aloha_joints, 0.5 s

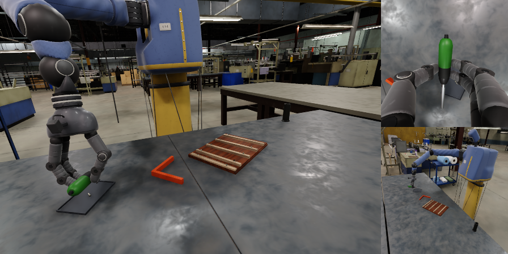R joints 86 49 -110 82 -58 -5 -135, 877 -441 124, 18 2 -98, -19 -98 -6, 23, tips 0 -23 176, 15 22 177, -15 22 177. Torso joints 843. Base. Camera 1343 -292 374, -91 27 -31, 30 95 -6
[1.503, 0.852, -1.919, 1.432, -1.004, -0.082, -2.360, 0.15, 0.000, -0.023, 0.176, 0.015, 0.022, 0.177, -0.015, 0.022, 0.177, 0.843, 0.000, 0.000, 0.000]

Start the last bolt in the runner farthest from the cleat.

[1.489, 0.762, -2.007, 1.297, -0.871, -0.031, -2.827, 0.05, 0.000, 0.002, 0.165, 0.015, 0.003, 0.170, -0.015, 0.004, 0.170, 0.843, 0.000, 0.000, 0.000]
